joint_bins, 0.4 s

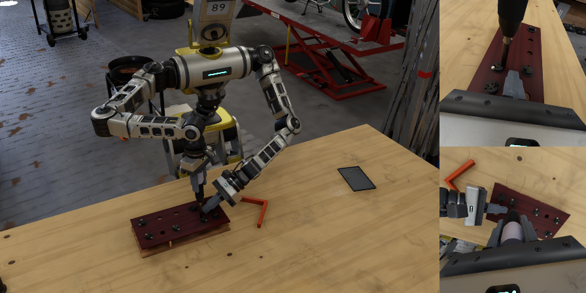R joints 81 52 -80 106 -95 90 19, 445 -215 953, 4 5 -100, 56 -83 -2, 34. L joints 44 7 -72 74 -99 37 -47, 420 -184 818, 4 -85 -53, -100 -4 -1, 0. Torso joints 418. Base. Camera 1428 -606 1794, -76 36 -55, 42 91 0

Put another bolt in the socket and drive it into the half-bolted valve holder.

128 128 128 128 128 128 128 0 128 128 128 128 128 128 128 1 128 128 128 128
